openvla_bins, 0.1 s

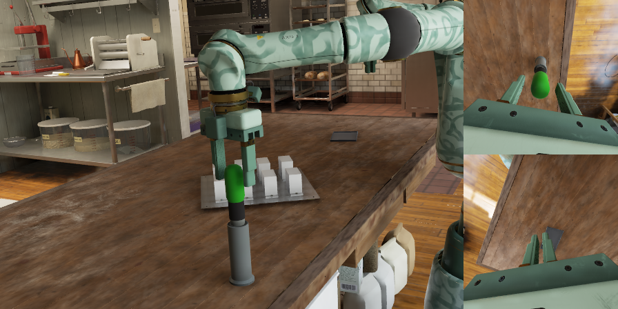R 477 -294 1828, 7 96 25, -97 13 -20, 9. L 5 38 944, 8 96 26, 69 14 -71, 62. Base. Camera 476, -7 -97 -25

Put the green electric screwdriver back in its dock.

128 128 128 128 128 128 22 126 115 125 128 128 128 144 128 128 128
